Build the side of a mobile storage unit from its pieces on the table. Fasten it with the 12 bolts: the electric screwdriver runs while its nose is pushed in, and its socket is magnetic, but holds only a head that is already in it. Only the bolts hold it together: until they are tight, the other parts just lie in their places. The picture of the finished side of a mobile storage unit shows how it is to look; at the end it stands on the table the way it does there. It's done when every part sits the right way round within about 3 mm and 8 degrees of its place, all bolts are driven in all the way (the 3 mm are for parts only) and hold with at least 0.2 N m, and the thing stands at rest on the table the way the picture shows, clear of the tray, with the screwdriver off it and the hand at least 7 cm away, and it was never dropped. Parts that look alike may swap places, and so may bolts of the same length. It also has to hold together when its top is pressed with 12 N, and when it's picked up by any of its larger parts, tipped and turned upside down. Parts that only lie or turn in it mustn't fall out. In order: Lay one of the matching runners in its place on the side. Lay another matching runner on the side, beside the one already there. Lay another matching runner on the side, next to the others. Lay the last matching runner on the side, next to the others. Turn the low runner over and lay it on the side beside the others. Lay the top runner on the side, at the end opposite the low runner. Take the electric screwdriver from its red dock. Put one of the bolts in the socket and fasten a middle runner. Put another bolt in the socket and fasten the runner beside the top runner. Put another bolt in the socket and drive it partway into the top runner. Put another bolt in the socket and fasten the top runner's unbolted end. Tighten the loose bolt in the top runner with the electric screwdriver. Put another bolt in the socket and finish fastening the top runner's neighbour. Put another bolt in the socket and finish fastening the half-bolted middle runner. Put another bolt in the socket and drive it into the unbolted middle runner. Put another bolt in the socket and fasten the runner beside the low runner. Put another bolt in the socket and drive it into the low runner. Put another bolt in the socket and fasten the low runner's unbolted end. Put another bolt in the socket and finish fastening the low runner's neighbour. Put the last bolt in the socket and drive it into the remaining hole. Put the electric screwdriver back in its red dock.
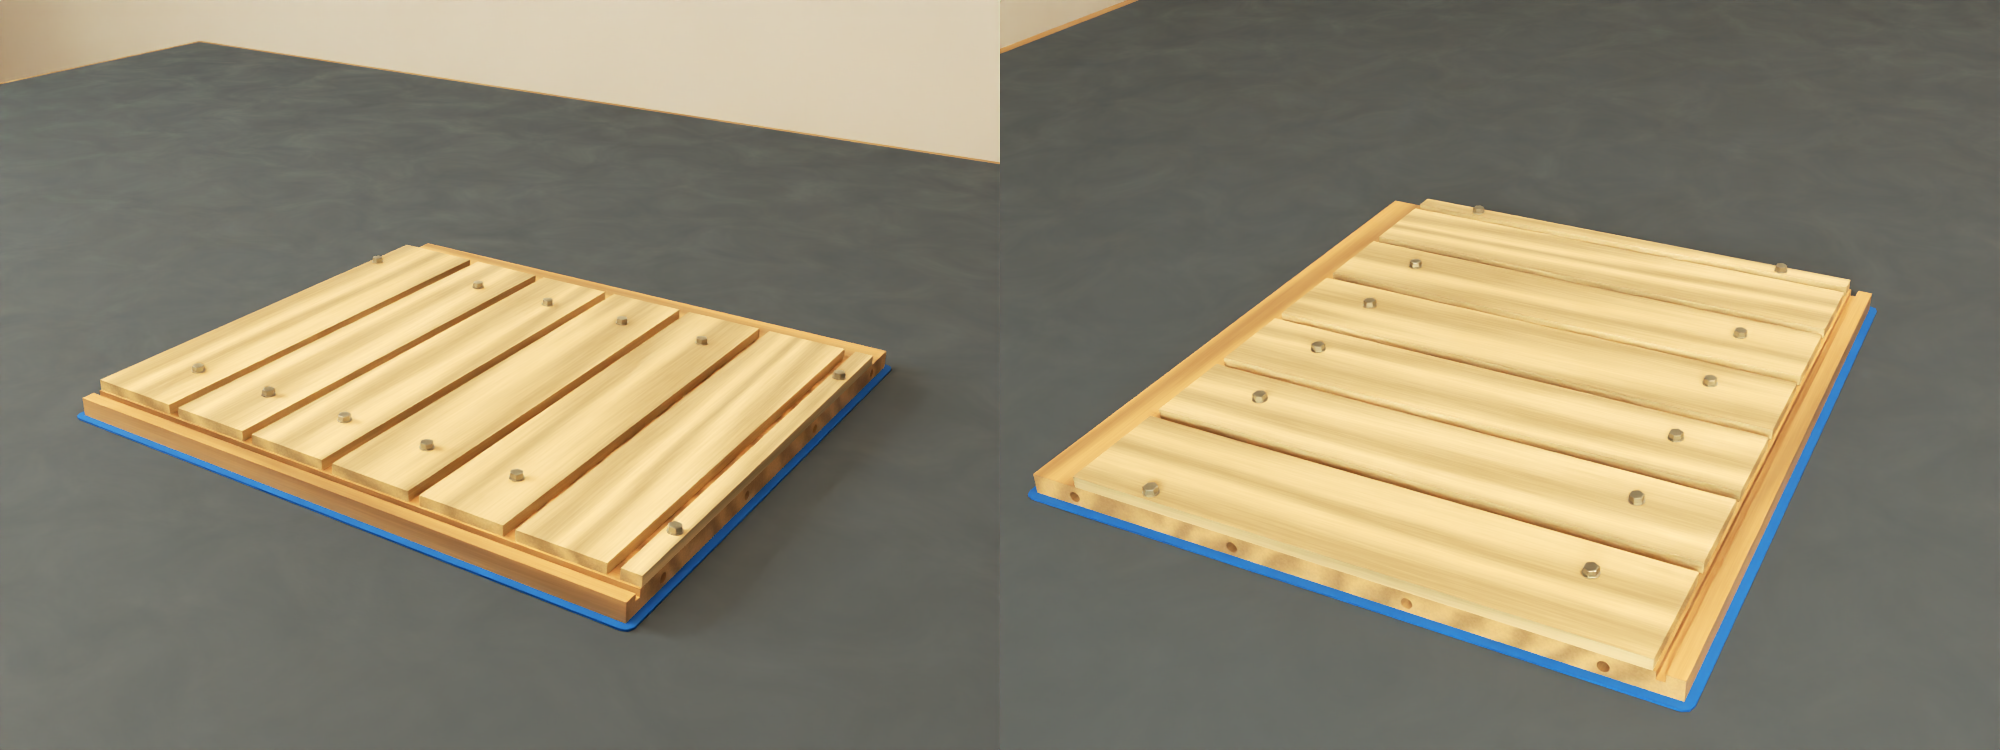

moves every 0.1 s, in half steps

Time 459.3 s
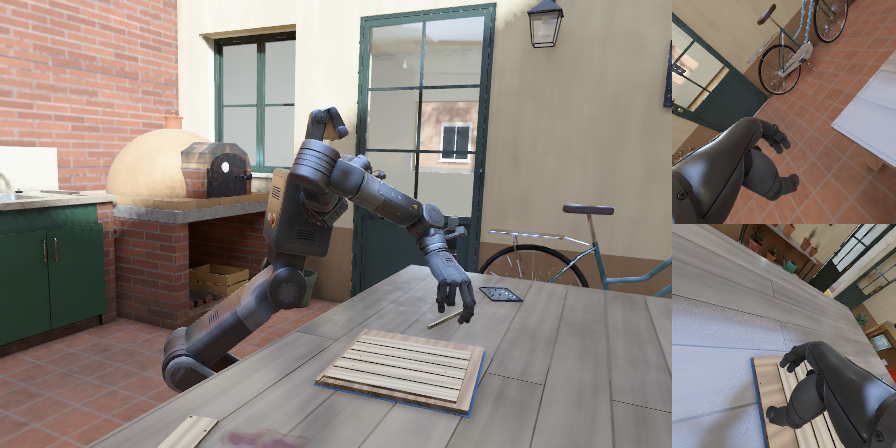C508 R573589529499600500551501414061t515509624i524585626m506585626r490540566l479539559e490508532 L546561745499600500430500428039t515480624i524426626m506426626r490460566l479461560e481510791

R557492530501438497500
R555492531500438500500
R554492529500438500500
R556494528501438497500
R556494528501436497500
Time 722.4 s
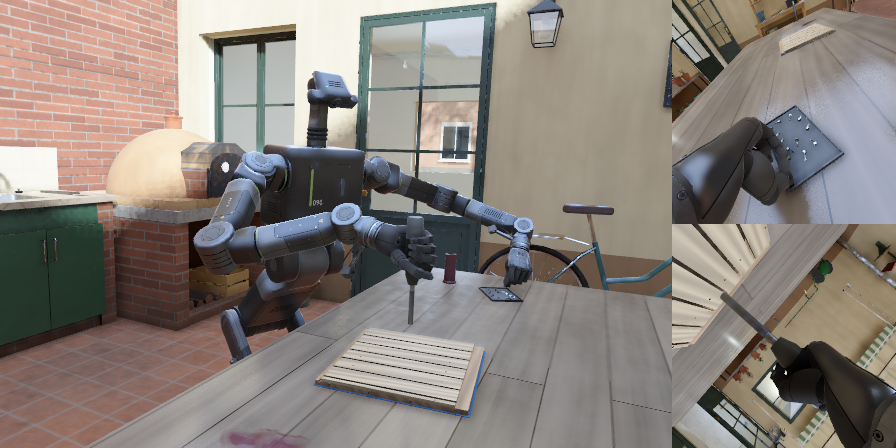C508 R548554487528514405593519531000t536565602i519535571m506534571r491530568l479528567e436556534 L645605651473596498514506599000t518461606i519449608m507455563r490457556l478458551e602539713

R534508539532506498500 L466474443511480519500
R541514543534508497500 L452478423515472526500
R544520541534508497500r499512480 L442480413517468530500
R547520542534506497500 L439480412518466529500
R544518541535506499500 L441478415519466531500
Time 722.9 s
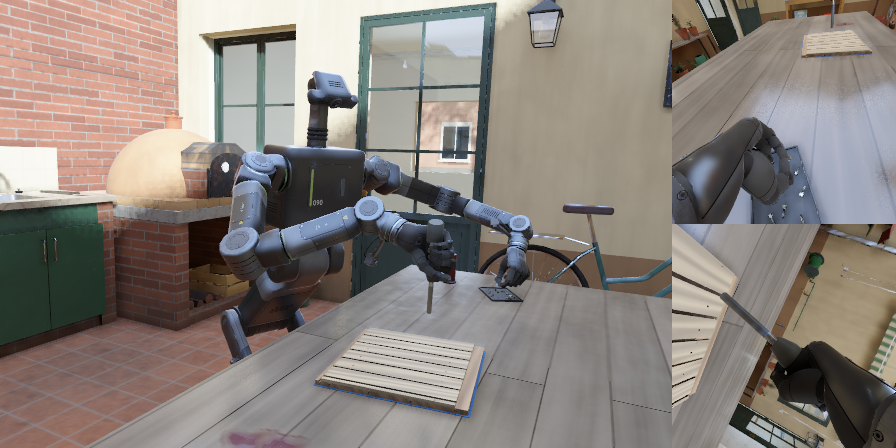C508 R560560498523541412596507529000t536565602i520535571m506534571r491530568l480528567e450559536 L631600630451587502488491599000t518461606i519449608m507455563r490457556l478458551e603540709

R542516542532506498500 L443480419518466532500
R542516542532506498500t498507496 L444482421518466532500
R548516543534506497500 L442484417518464532500e510514466
R549514545534506497500 L441484415519464531500
R548516548534506497500 L440486413519466531500
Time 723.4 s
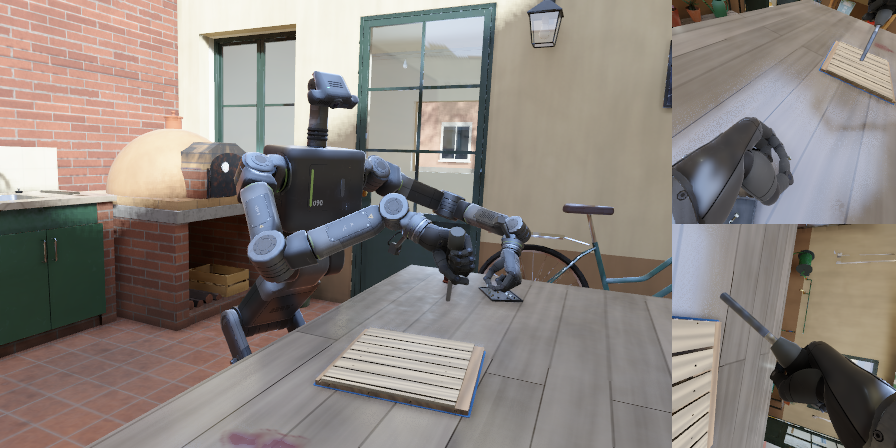C508 R572566509520564426597497524000t536565602i520535571m506534571r491529568l480528567e466561540 L616596608429570496465468588000t518461606i519449608m507455563r490457556l478458551e606544701

R545516547534506497500 L438486414519466531500
R544518545534508497500 L437484417519466531500
R543518543534508497500 L438480419519464531500
R540518545532506498500 L437480417518464532500
R533518544528504498500t497507496 L437480417518466532500
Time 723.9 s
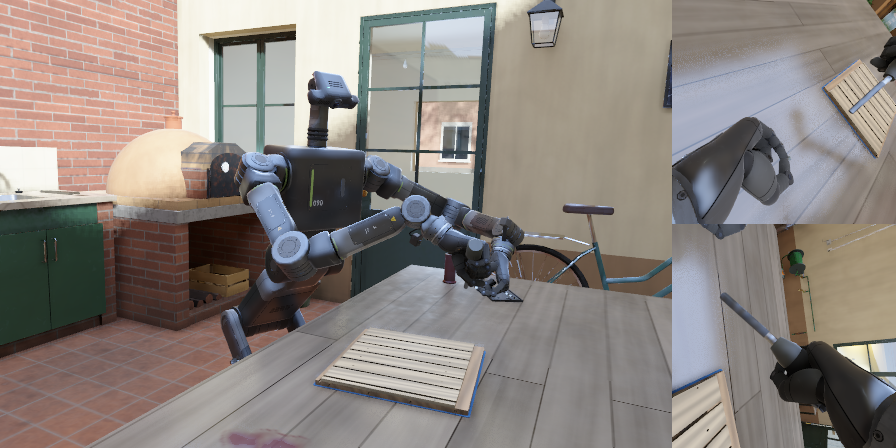C508 R584573521517583446598489516000t536565602i520535571m506534571r491529568l480528567e479562547 L600592586415549482453443567000t518461606i519449608m507455563r490457556l478458551e607550688

R525516541521504497500 L440478418519466531500
R515516535513502498500 L452482434516472523500
R510512531i502511485r498512481 L474490466508484512500
R506512530 Lt502488493e502496495
R504512531
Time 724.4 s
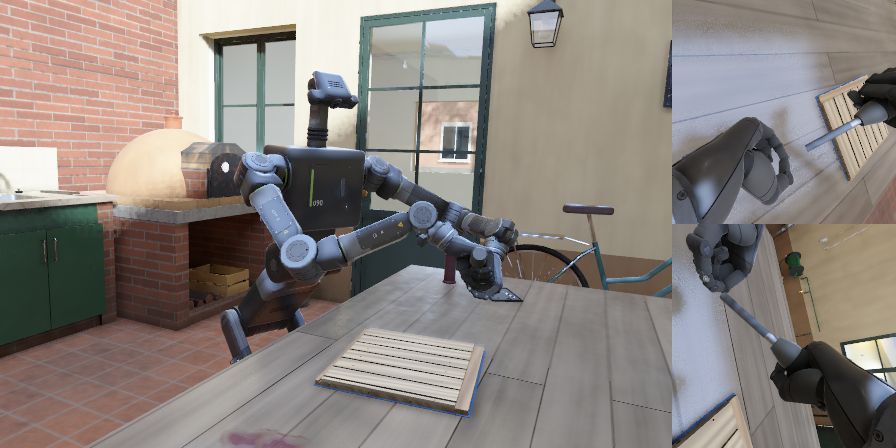C508 R588578530518586453598487513000t536565602i520535571m506534571r491529568l480528567e483565551 L592589574412539472452431554000t518461606i519449608m507455563r490457556l478458551e607552679

R501512526
R497504512m499508485 L498498501500500500500
hold
Rl498512479
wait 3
Rt498507495
hold
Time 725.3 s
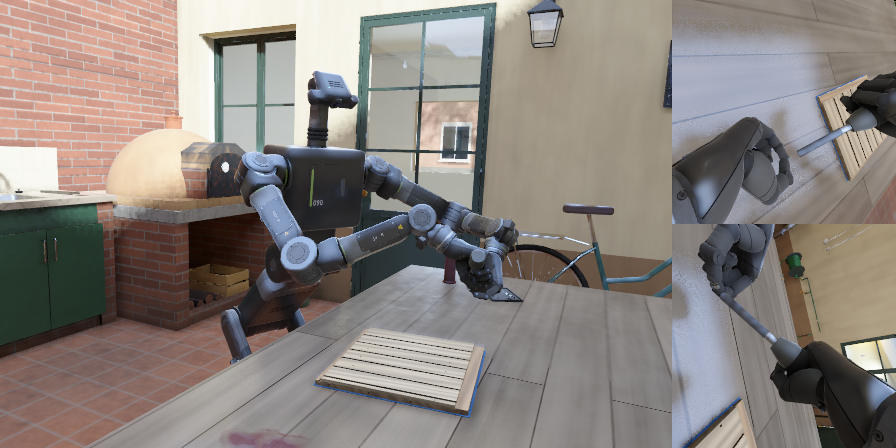C508 R588580533518586453598487514000t536565602i520535571m505534571r491529568l480528567e483566553 L592589574412539472452431554000t518461606i519449608m507455563r490457556l478458551e607552679

Rm500508485
Rr499512481
Rt498507496
hold
hold
hold
hold
L496496500
hold
Rl498512480
hold
hold
Ri501511485
hold
hold
L498498501
hold
hold
hold
hold
Ri502511485
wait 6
R499496503
R499494507
R502494513
R501498515
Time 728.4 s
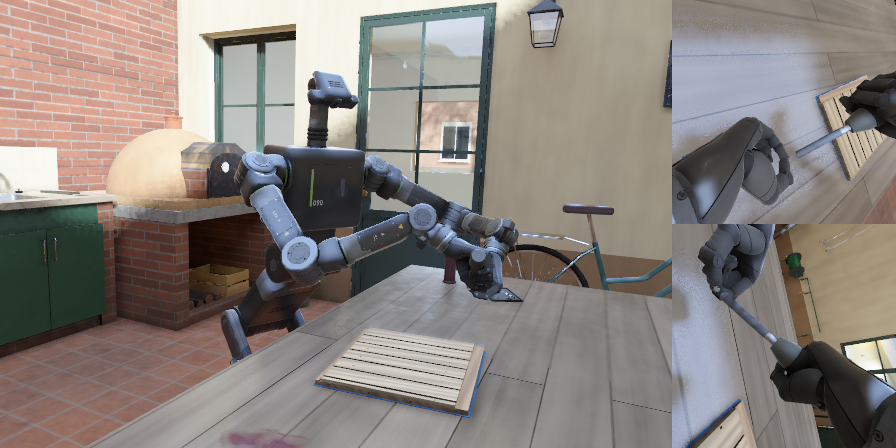C508 R589579534518586453598487513000t536565602i520535571m506534571r491529568l480528567e484566553 L592589574412539472452431554000t518461606i519449608m507455563r490457556l478458551e607552679

R500502513 L498496501
hold
hold
hold
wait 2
R496498502r498512481
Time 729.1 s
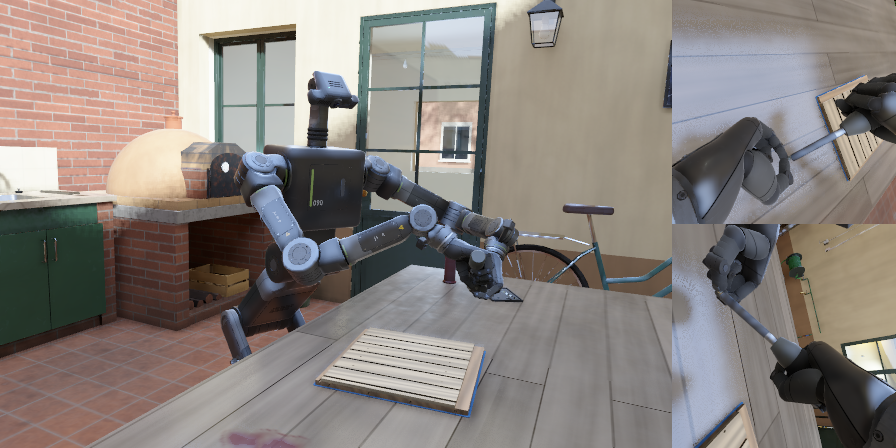C508 R589580535518586453598487514000t536565602i520535571m506534571r491529568l480528567e484567554 L592589574412539472452431554000t518461606i519449608m507455563r490457556l478458551e607552679

R498500505
R500502509
R500502509
R498502510
R498502510
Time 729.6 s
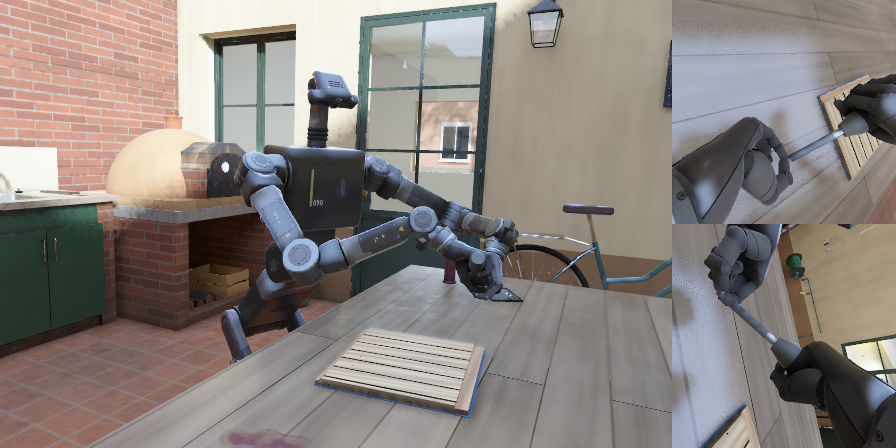C508 R589581536518586453598487513000t536565602i520535571m506534571r491529568l479528567e484568555 L592589575412539472452431554000t517461606i519449608m507455563r490457556l478458551e607552680

R498502510
R500502509
R501500511
R501500511 L496492495
R500502509
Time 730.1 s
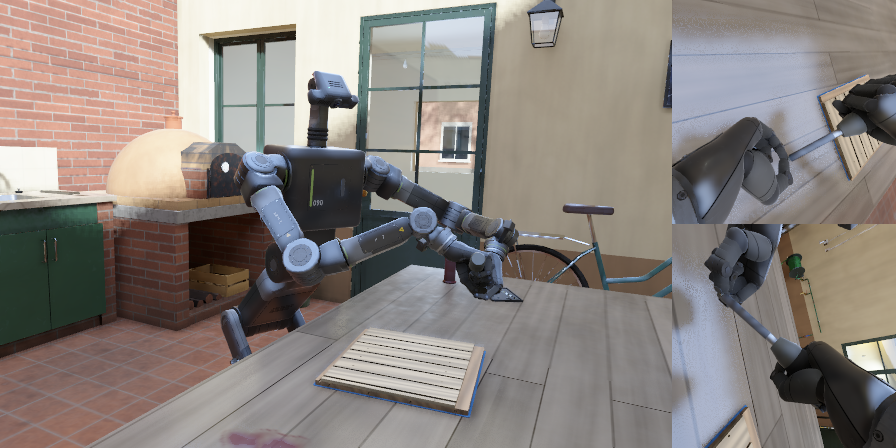C508 R590582537518587453598487513000t536565602i520535571m505534571r491529568l479528567e484568555 L592589575412539472452430554000t517461606i519449608m507455563r490457556l478458551e607552680

R500502509
R500502509 Li503512491
hold
R498502510
R499502512
